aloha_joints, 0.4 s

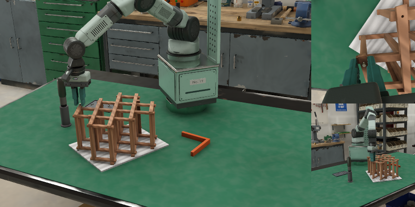R joints -39 53 -28 81 27 53 120, 531 191 187, 1 0 -100, -90 43 -1, 17. Camera 739 1894 896, -27 -88 -40, -95 31 -3
[-0.684, 0.918, -0.484, 1.406, 0.478, 0.933, 2.091, 0.18]

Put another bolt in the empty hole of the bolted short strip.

[-0.570, 0.881, -0.291, 1.405, 0.291, 0.897, 1.395, 0.18]
